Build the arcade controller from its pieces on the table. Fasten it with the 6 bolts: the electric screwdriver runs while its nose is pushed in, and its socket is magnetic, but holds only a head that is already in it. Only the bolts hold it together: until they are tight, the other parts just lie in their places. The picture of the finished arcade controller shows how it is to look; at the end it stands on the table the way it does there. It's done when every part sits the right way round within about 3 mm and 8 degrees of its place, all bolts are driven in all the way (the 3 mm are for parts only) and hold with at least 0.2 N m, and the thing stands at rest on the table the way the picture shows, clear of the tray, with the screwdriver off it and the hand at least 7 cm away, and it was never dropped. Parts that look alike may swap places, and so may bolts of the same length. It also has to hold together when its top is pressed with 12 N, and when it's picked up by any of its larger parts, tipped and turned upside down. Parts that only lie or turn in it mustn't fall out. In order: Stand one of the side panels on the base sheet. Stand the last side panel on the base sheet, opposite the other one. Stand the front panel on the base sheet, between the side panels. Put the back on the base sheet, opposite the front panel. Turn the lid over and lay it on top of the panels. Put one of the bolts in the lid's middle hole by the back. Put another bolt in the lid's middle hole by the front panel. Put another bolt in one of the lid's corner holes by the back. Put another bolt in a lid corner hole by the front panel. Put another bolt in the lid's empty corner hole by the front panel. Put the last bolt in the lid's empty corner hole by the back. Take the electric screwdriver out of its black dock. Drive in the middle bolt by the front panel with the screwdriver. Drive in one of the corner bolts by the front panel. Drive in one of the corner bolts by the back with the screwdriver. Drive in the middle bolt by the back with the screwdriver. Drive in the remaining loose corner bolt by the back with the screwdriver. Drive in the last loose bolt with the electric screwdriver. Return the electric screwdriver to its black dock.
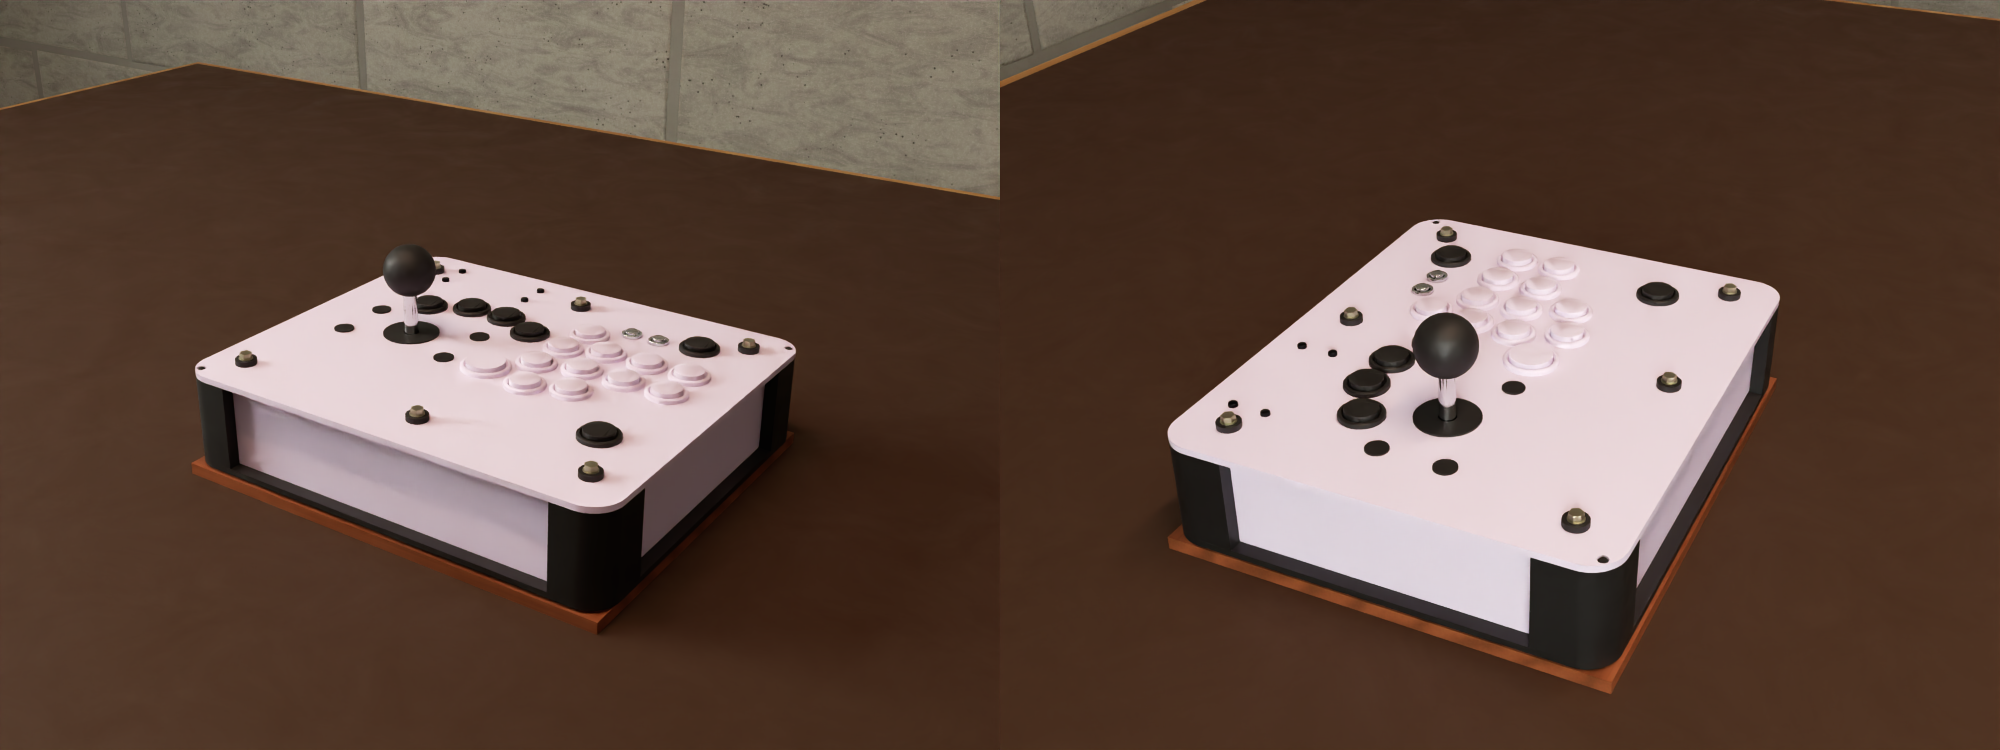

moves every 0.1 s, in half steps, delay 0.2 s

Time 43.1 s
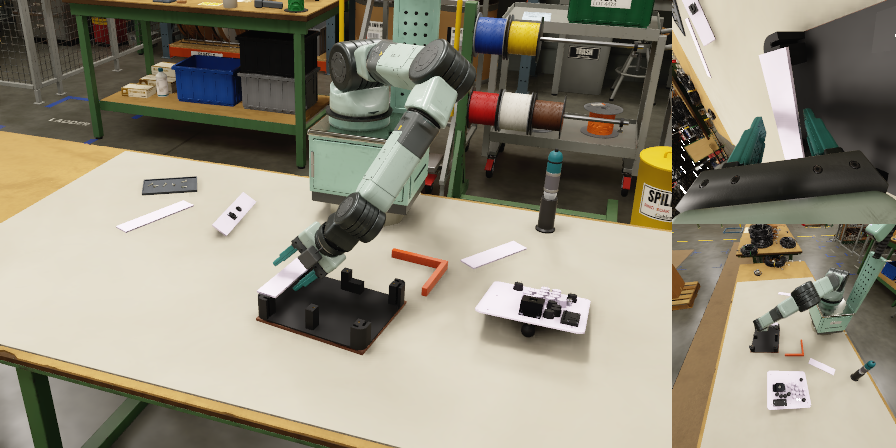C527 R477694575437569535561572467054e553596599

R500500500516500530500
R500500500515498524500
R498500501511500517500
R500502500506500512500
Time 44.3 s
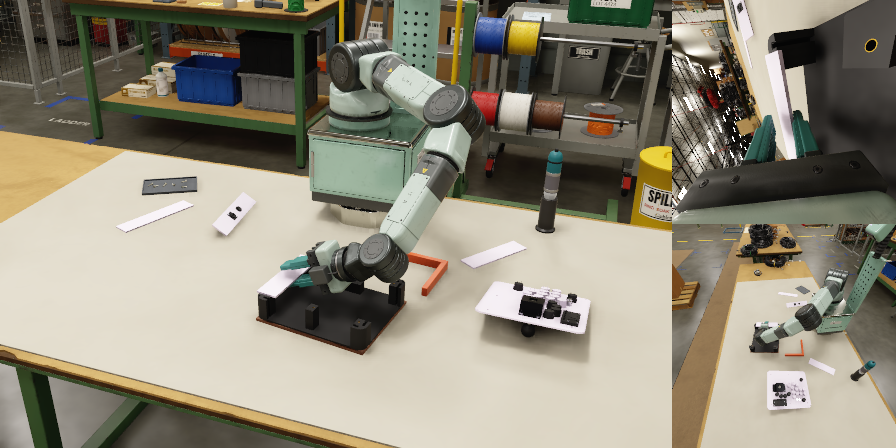C527 R477694575419540543536591481020e560619601

hold
hold
hold
R504504498
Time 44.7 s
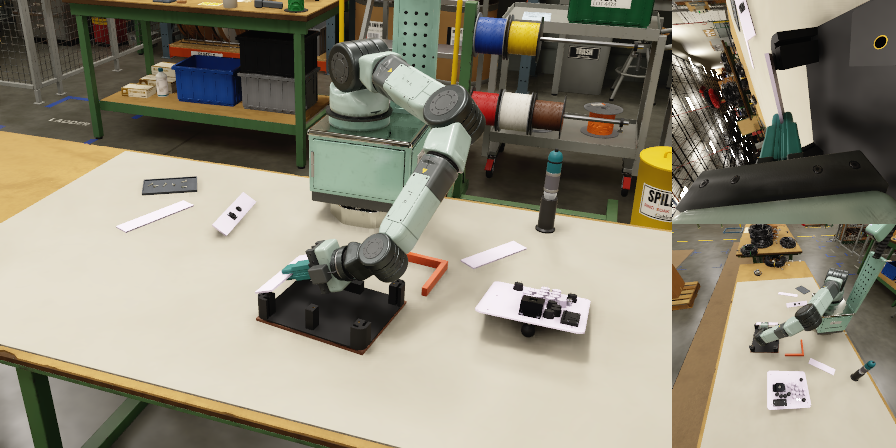C527 R476693575419539544535592481002e560619601

R504502498
R503498496
R503496496
R502494499
hold
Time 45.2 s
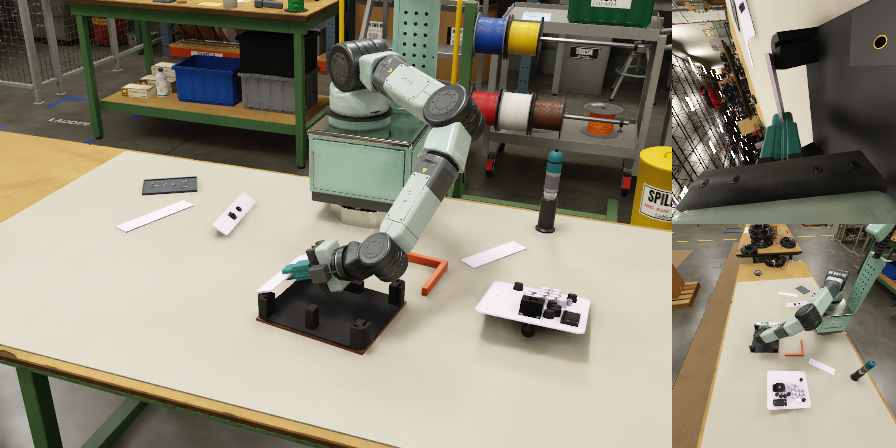C527 R476693575419540543535592481002e560618601

hold
R500500500
hold
hold
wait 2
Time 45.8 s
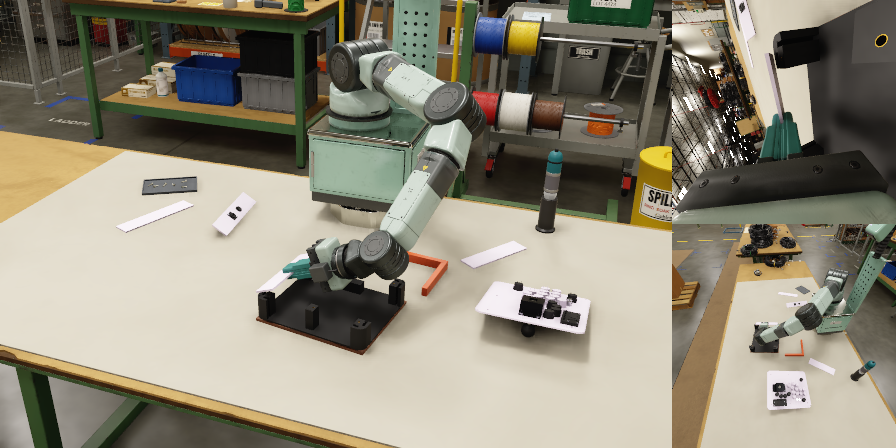C527 R477692575419540543536591481002e561617601

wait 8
R500492500
R499484498499500498500
R504480495497500495500
R512476492495500491500
R523478488493500486500
R532482484490502480500
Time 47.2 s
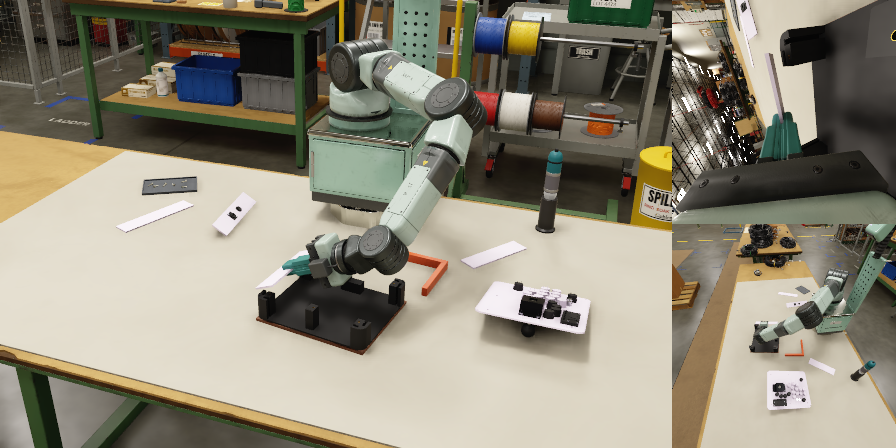C527 R477690574420542543537591480002e561614601

R542490481487502475500
R548498480484500470500
R552500478484500468500
R553500477484502465500e485440506
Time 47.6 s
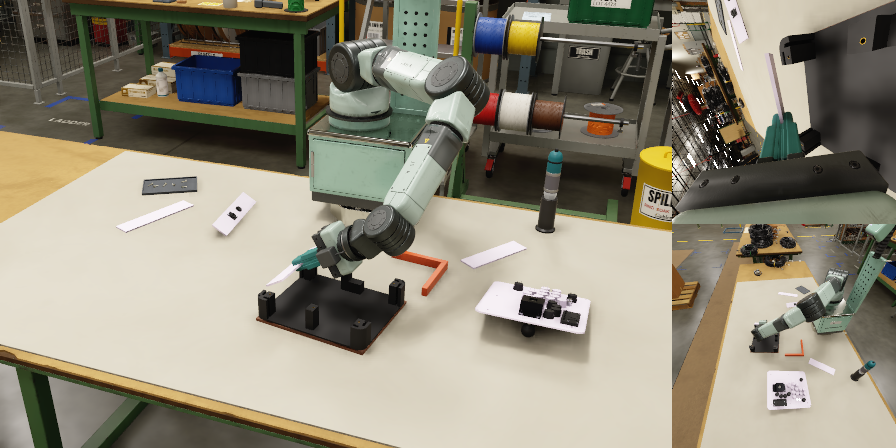C527 R483686571427556540549583473002e561603602

R552498475484502465500
R553498473484500468500
R552498471484500468500
R554498470483500466500
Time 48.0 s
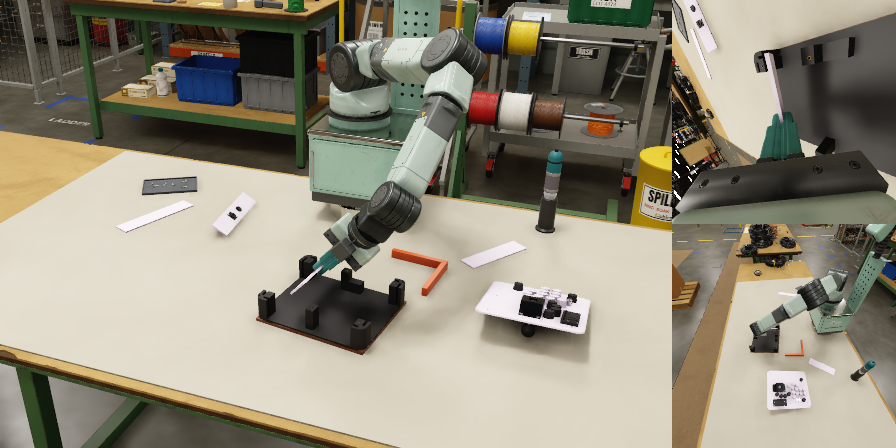C527 R495686566444576532567565464002e558590603

R551498469483502466500
R551498469484502468500
R551496469484500468500
R552494471484500468500
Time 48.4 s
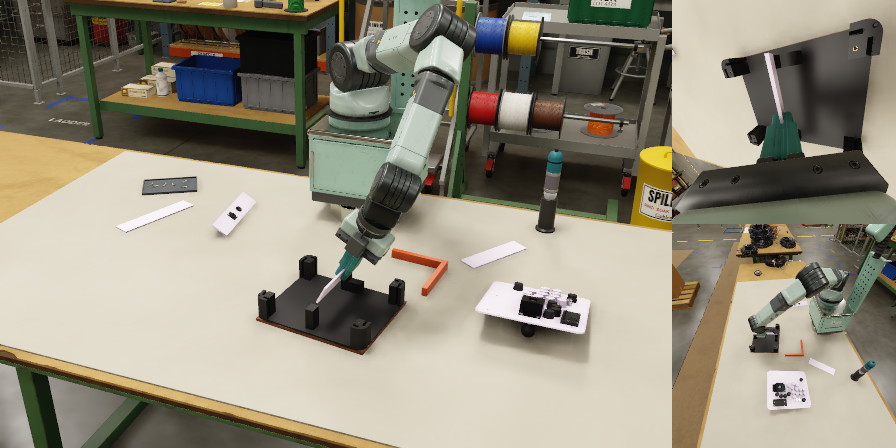C527 R506686560464591522580542457002e551579604

R552494471485500467500
R549496473486500469500
R539502475487502475500
R527510482491502482500
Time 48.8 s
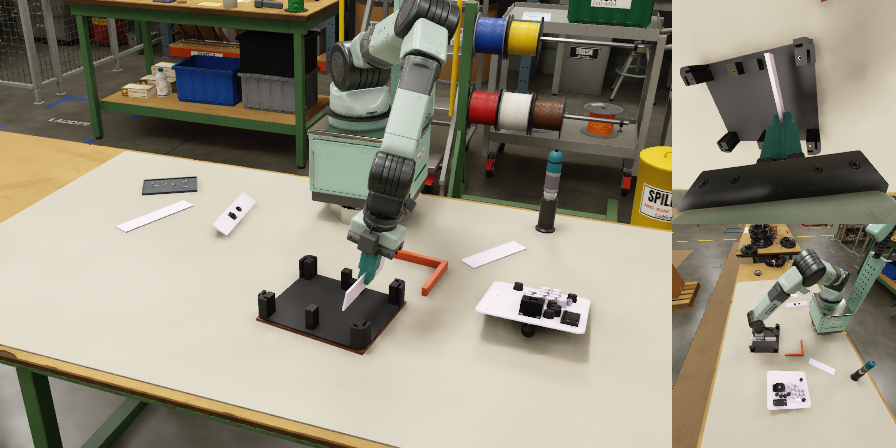C527 R517685553486598511587517453002e543571604

R515516490494500488500
R507516496
R503510501499500498500
hold
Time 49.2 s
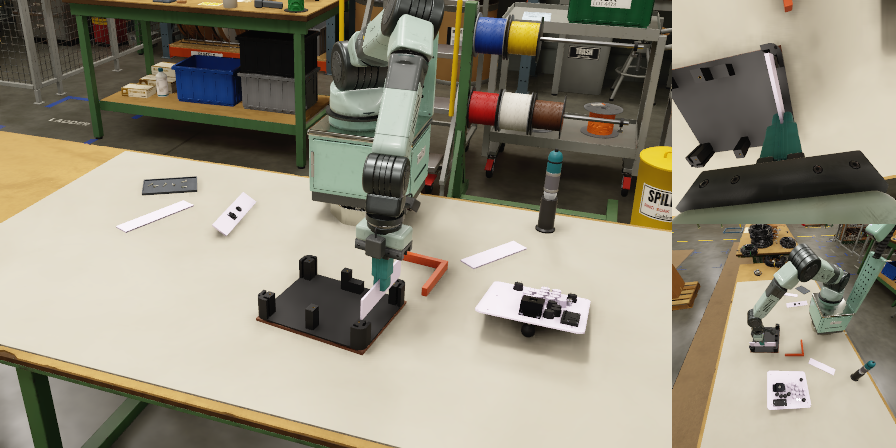C527 R524686549501600503588501452002e537570603

hold
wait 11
R500502500
R503506501
R505508502
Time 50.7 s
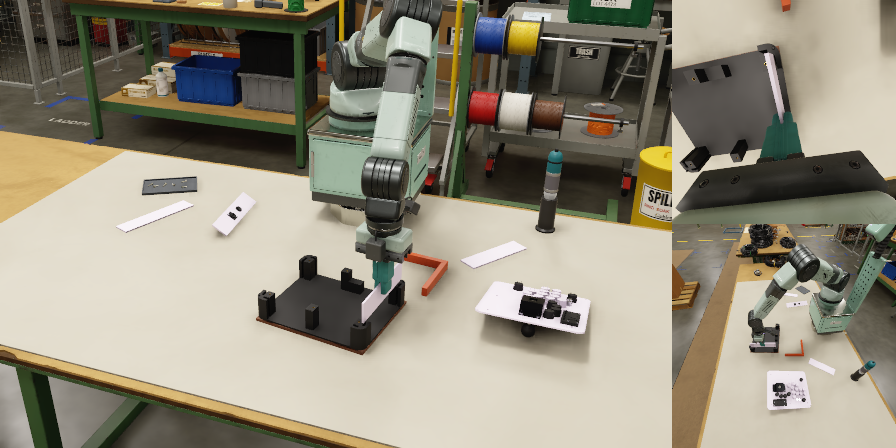C527 R524688549501600503588500452002e536570603

R504508500
R502506499
R498502501
R496500502
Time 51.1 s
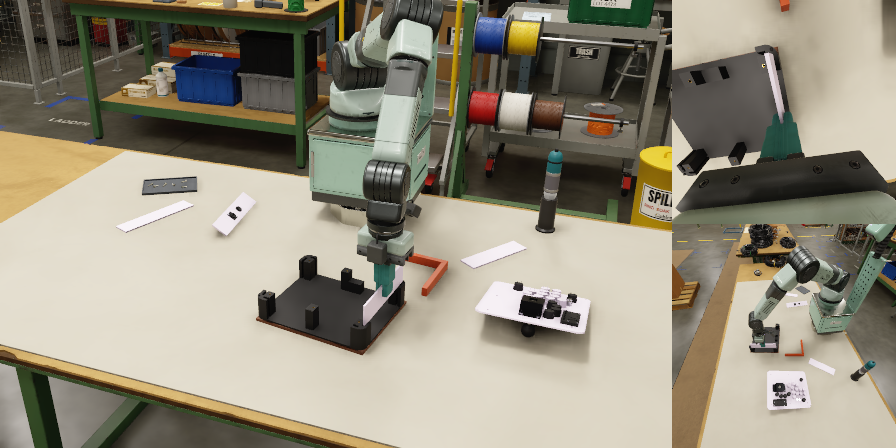C527 R525689549501600503588500452002e537571602

R500502500
R501504497
R500504496
R496502497
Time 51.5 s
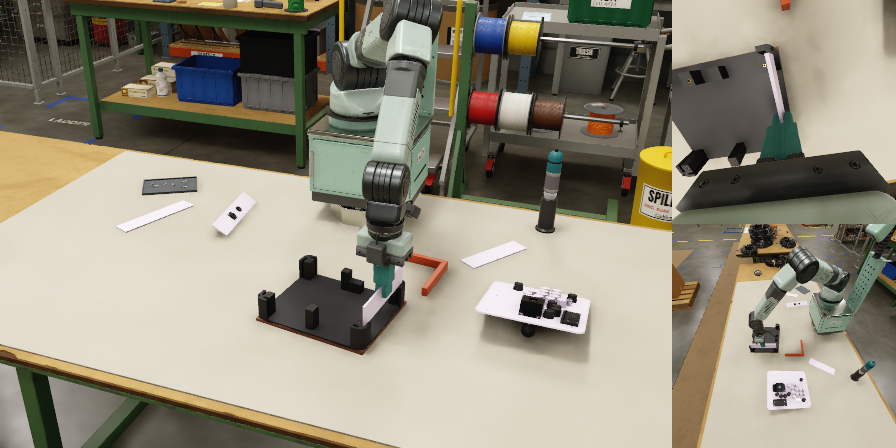C527 R525690549502600503588500452002e536571602

R496502497498500501500
R499502498
hold
R500502500
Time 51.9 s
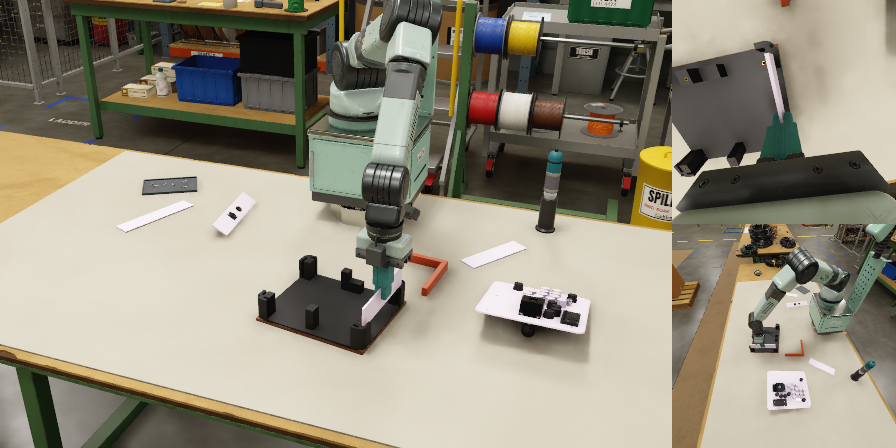C527 R524690549501600503588500452002e536572602

R502502499
hold
R500500500
R498502501497498499500
hold
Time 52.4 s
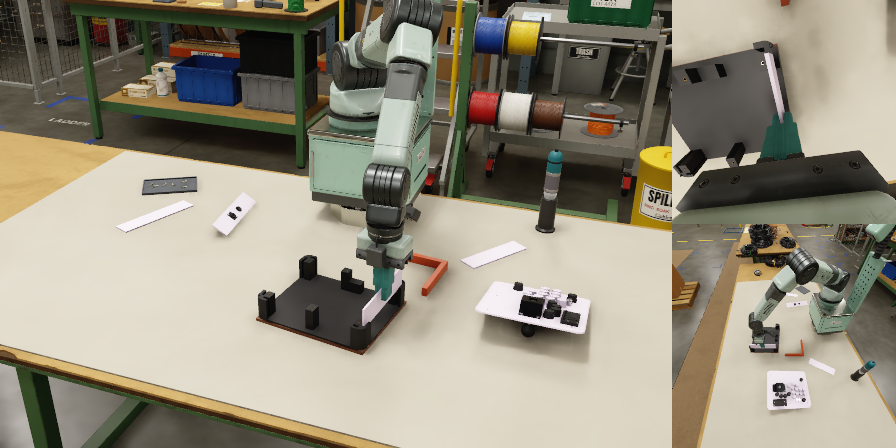C527 R524691549501600503588500452002e537573602

R497500499500498500500
R500500500500500500500
R502500499500502500500
R502500499500504500500
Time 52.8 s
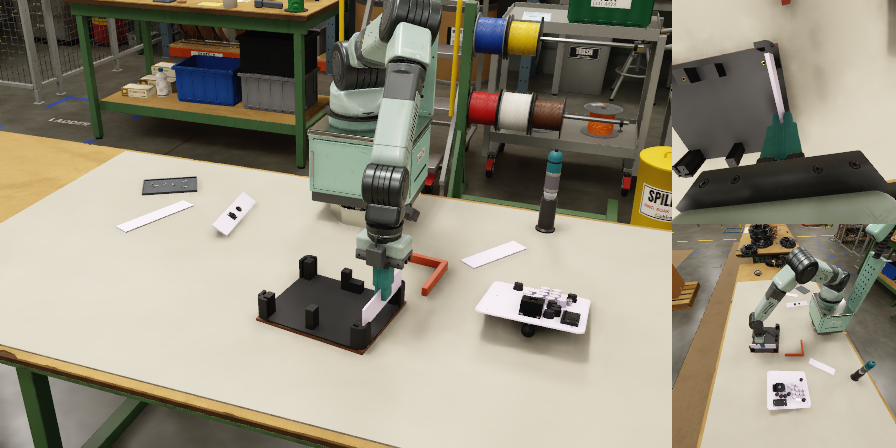C527 R524691549501600502588500453002e536572602

hold
R500502500498500501500
R500502500496498502500
R501502502
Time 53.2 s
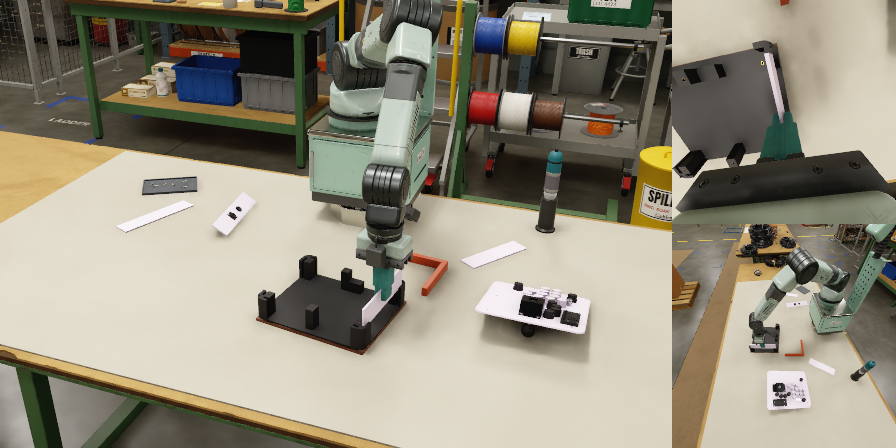C527 R524691549501600502588500452002e536572602

R501500502496500502500
R501500502
hold
hold
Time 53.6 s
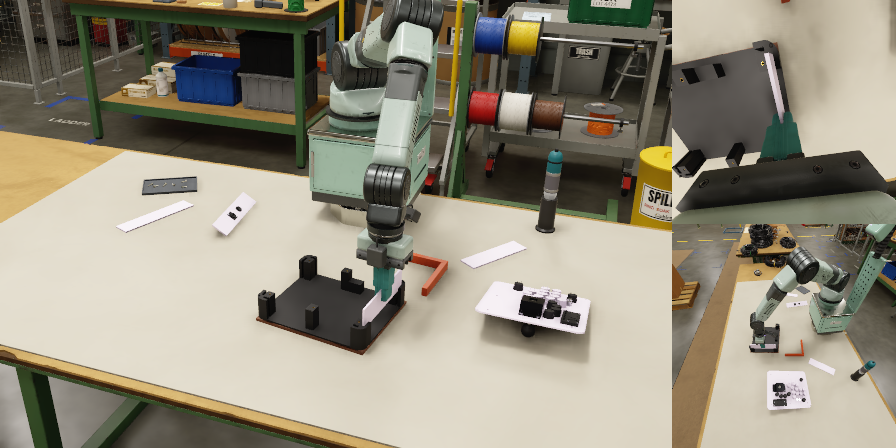C527 R524691549500600499588500452002e537572602

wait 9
R501502502
R500508500
R500518500
R501528502
R501532502
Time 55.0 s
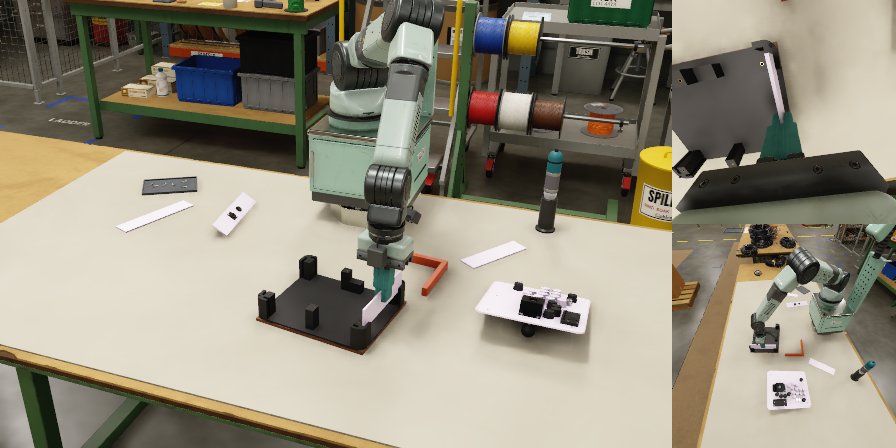C527 R524693549500600499588500452002e537572602

R503530501502500499500
R504526500
R503518501
R503510501
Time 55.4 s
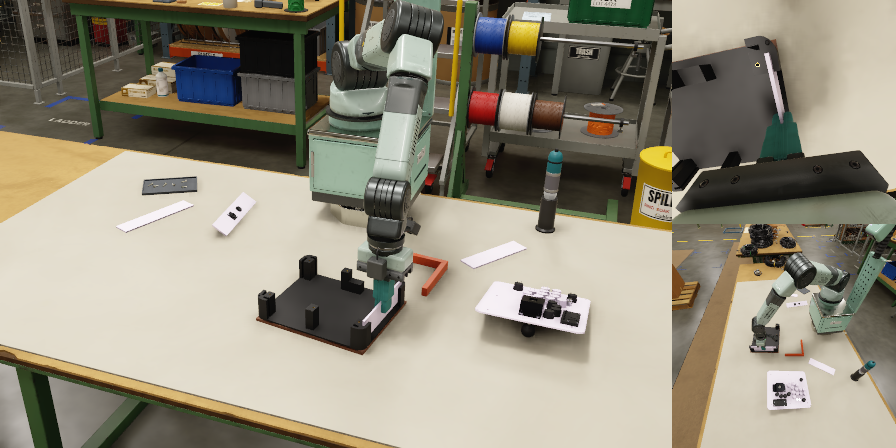C527 R524699549500600500588500452002e537576600

R503506501
R503506501
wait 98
R501506502500500500518
hold
hold
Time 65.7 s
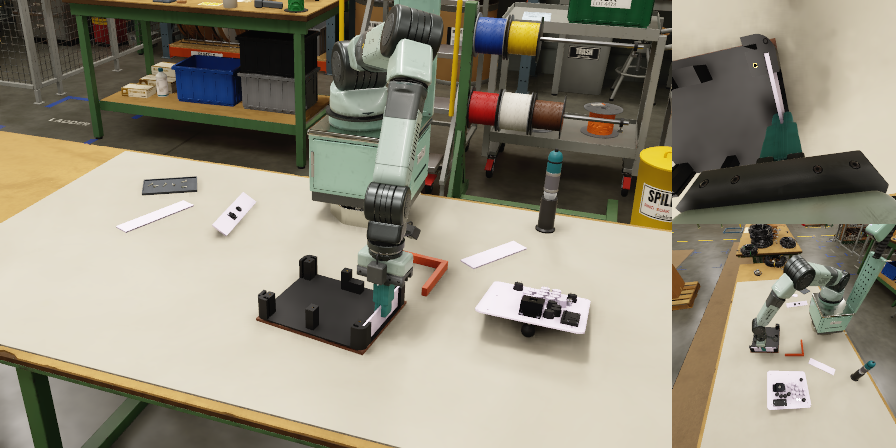C527 R524700549500600499588500452002e537578599

hold
hold
hold
R500494500
R500484500
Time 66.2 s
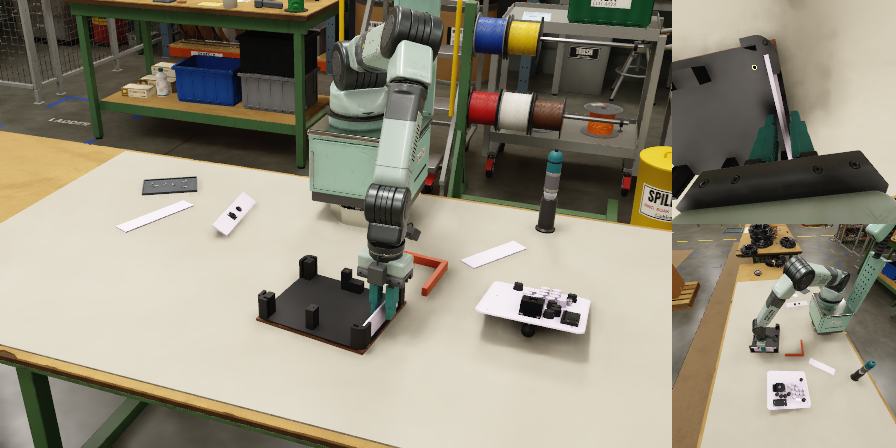C527 R525701549500600500588500452020e537579599

R501474502
R505462504e511472517
R511452512500502500500
R522448525500506500500
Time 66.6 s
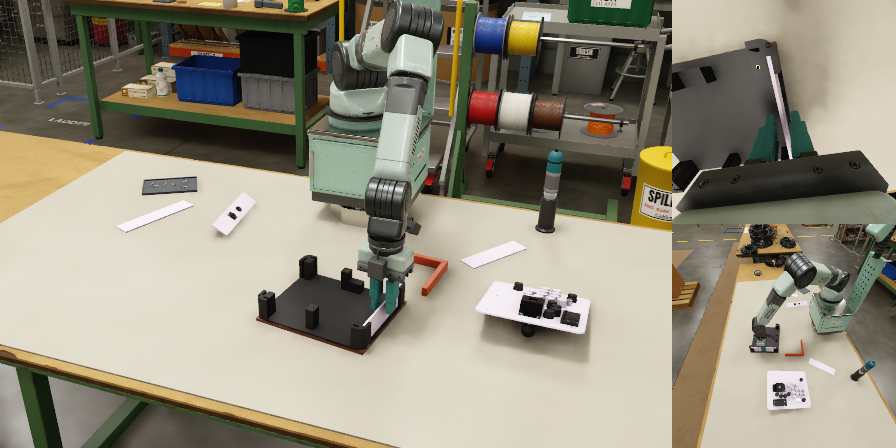C527 R525697550500600500588500452020e537576600

R534450539500508500500
R550458553500510500500
R561468565502514499534
R564482573502514499500
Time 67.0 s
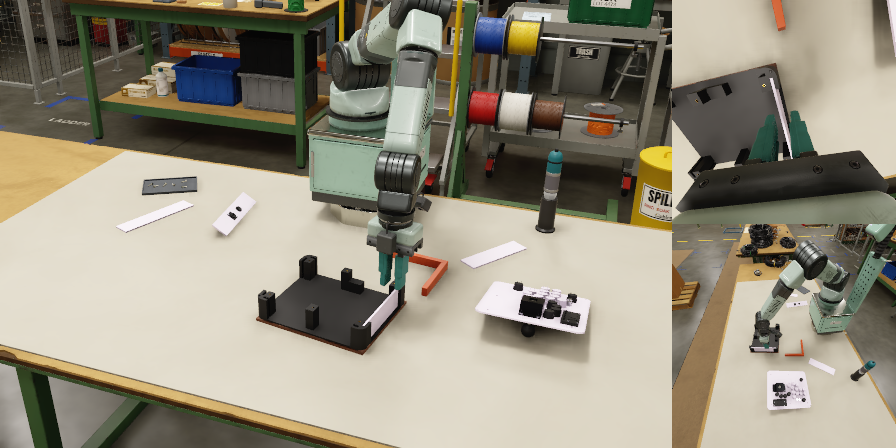C527 R530687556500600499586500448020e541567606

R573488580500514500500
R577492580500514500500
R575494576500514500500
R574500574502514499500
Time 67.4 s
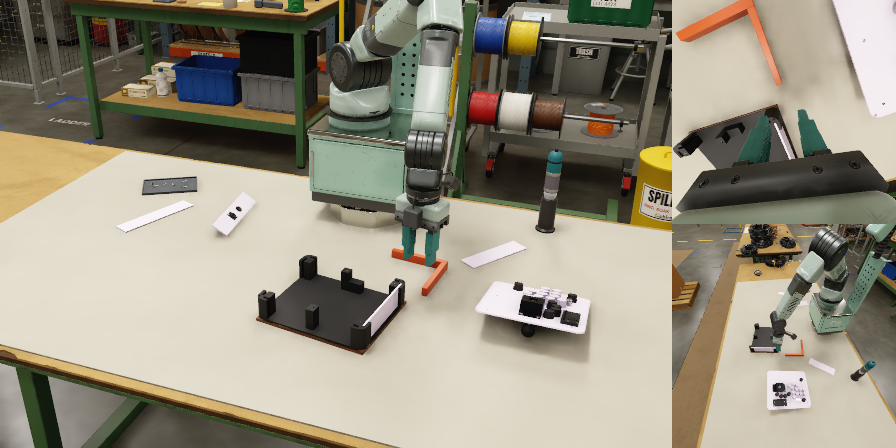C527 R545683572500600499580500440046e550557617

R575506576502514499500
R572512575500516500500e555498550
R573518577500516500500
R574524574500514500500
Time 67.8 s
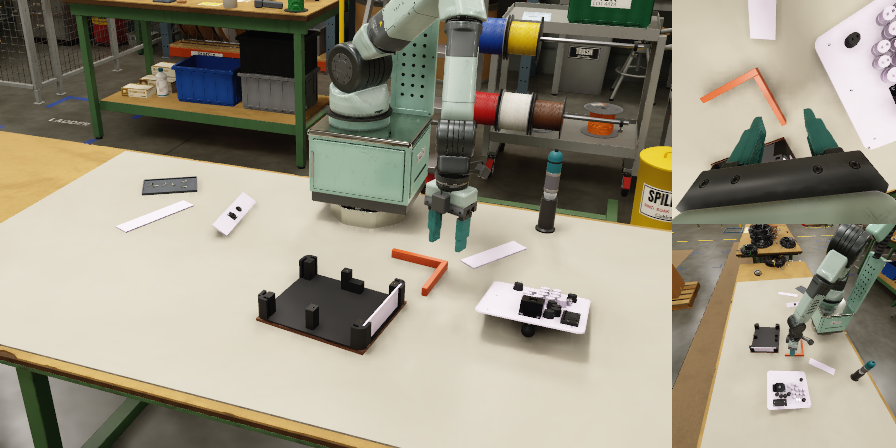C527 R561683588500600499573500431054e560553627

R574530574502514499500
R574534574502514499500
R571538572500512500500
R561544565500512500500
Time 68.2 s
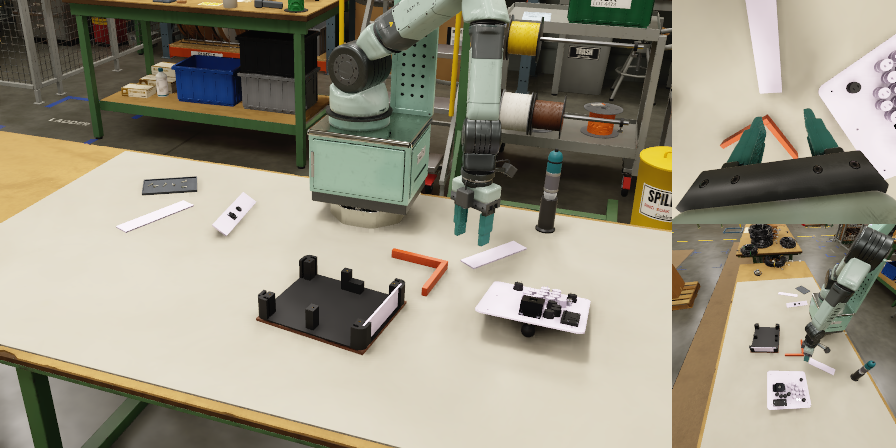C527 R577688604500600500565500424054e571555637

R554548557500512500500
R543548545500510500500
R531546534
R515544521499504498500
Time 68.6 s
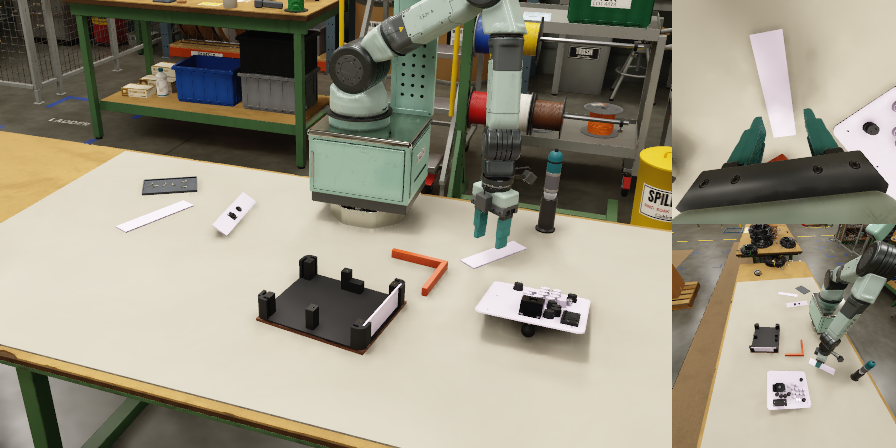C527 R590698617499600500558500418054e582562644

R505536511
R503524501
R502514499
R502506499
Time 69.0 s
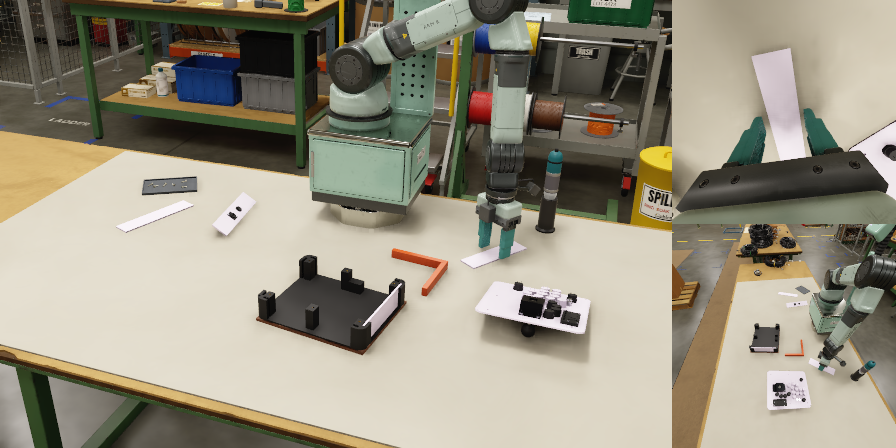C527 R593707622500600499556499417054e585568642

R500504500
hold
hold
hold
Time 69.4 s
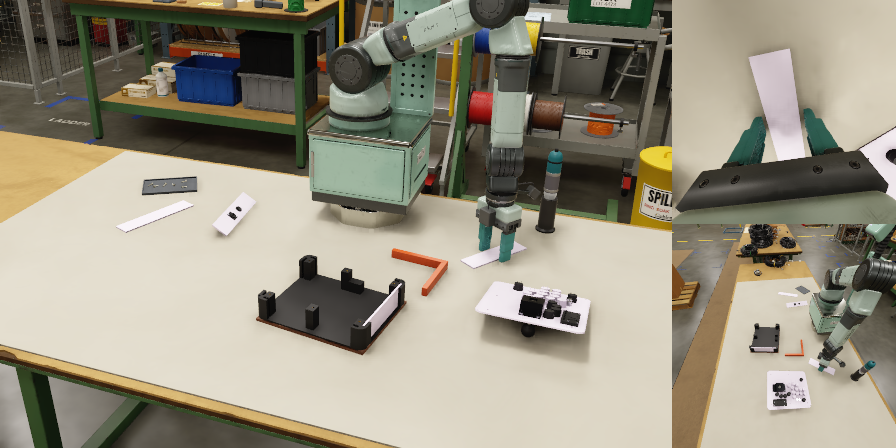C527 R593708621500600499556499417054e585570640

R500502500
hold
hold
hold
hold
R500502500500500500500
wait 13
R500500500500500500460
R500500500500500500460
R500500500500500500460
R500500500500500500460
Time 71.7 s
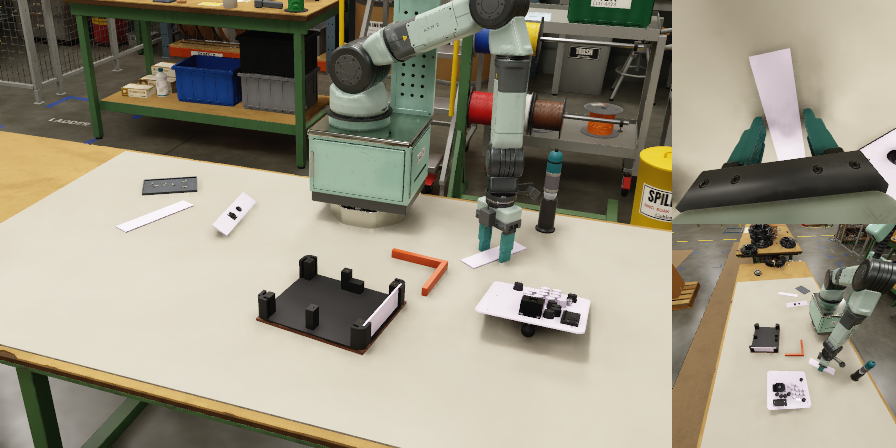C527 R593708621500600500556500417054e586570640

R500500500500500500490
R500500500500500500490
R499496498500500500490
R497488499
R495478496
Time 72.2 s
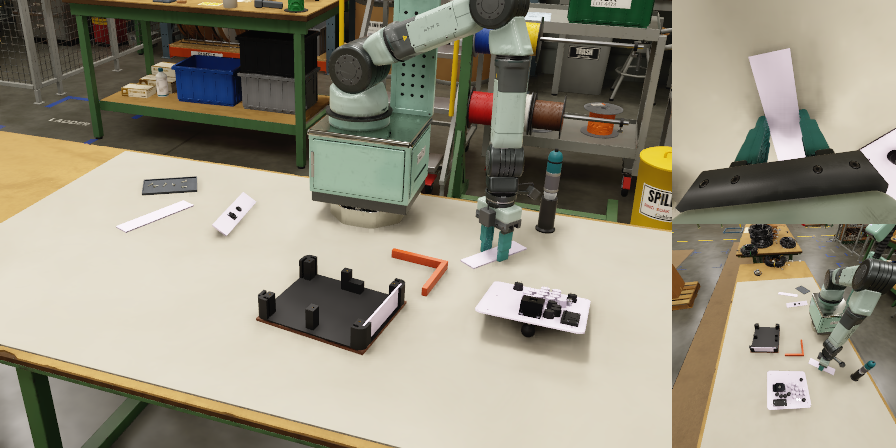C527 R593708621500600500556500417042e586570640

R487466489500496500500
R477458478500494500500
R466452464500494500500
R452452450500492500500
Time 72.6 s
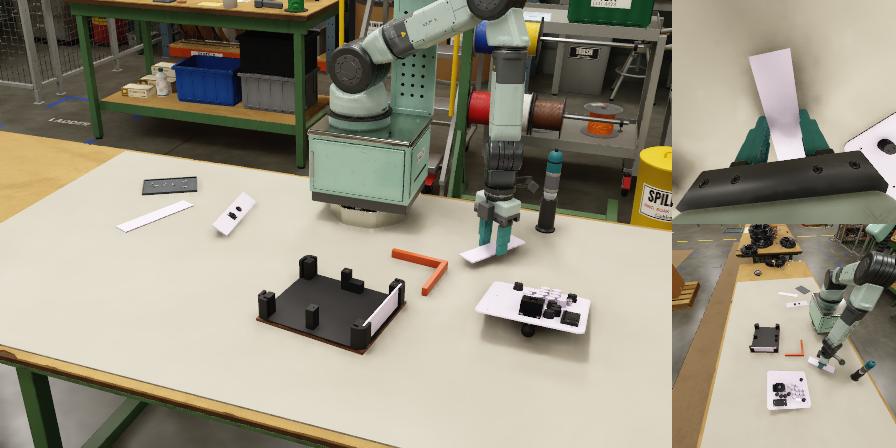C527 R591703619500600500557500418042e584567642

R441458438500488500500
R432464429501486502500
R433466431501486502500
R436470432500488500500
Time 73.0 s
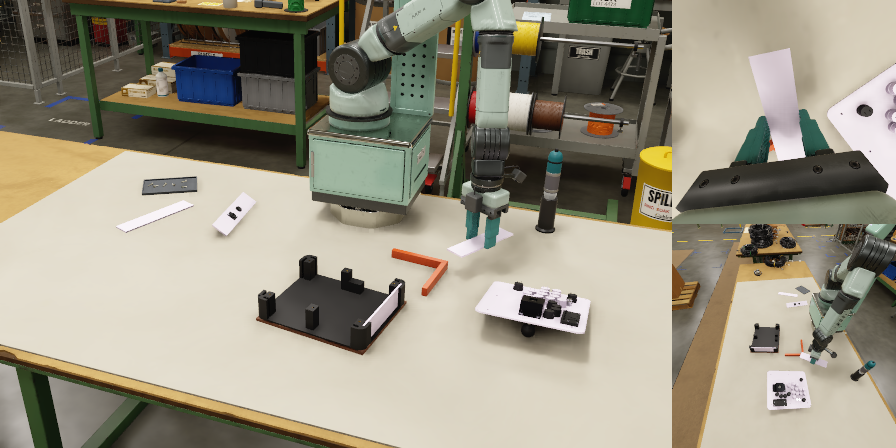C527 R580693608500600500563499422042e576559638

R436476432498488501500
R432482429498486501500
R431488427500486500500e458504458
R428490422500486500500
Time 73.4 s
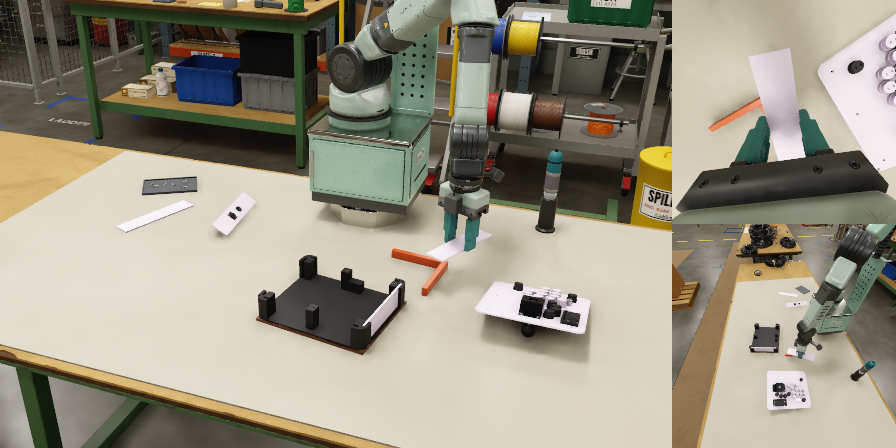C527 R566687593500600500570500429042e565555630

R430490421500486500500
R428492422500486500500
R429496428498486501500
R428500431498486501500
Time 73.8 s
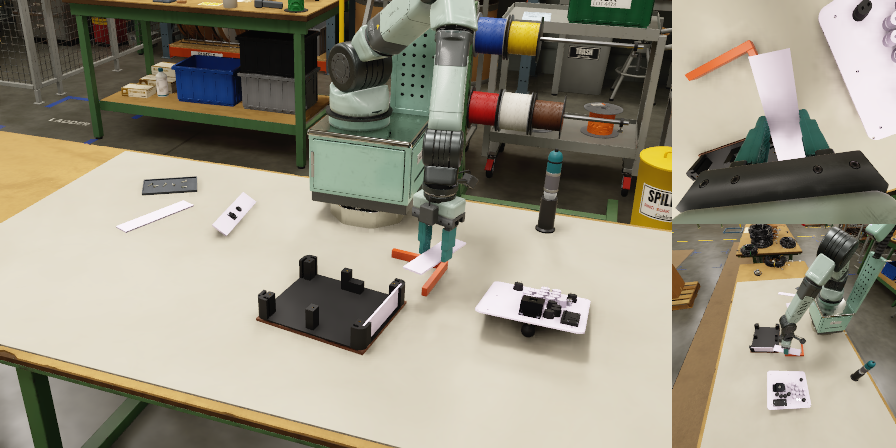C527 R551685577500600500577500437042e556557621

R429506433500486500500
R429512433500488500500
R434518437500488500500
R446522447500488500500
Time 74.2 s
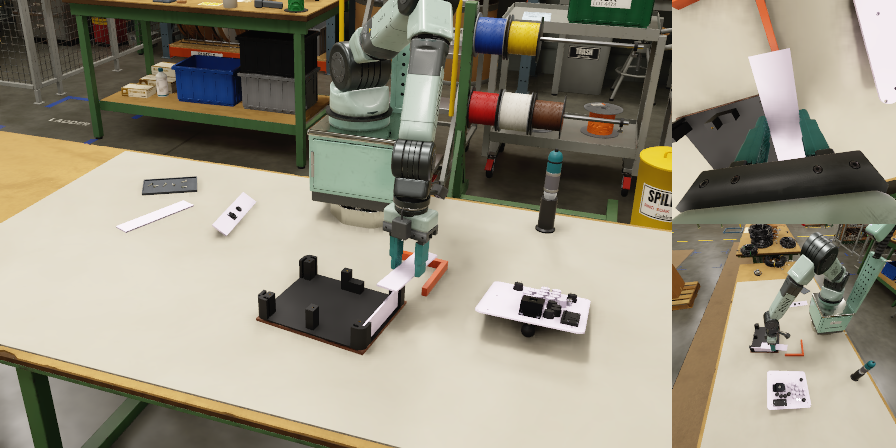C527 R535685562500600500584500445042e545561612

R457524459498492501500
R468526474498494501500e485530479
R484526486
R495520494
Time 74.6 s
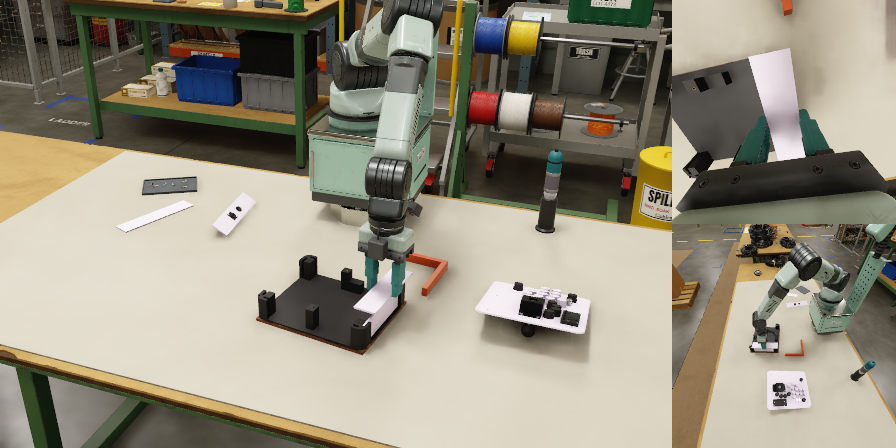C527 R524690551500600500587500451042e537569604

R498514496
R499508498
hold
hold
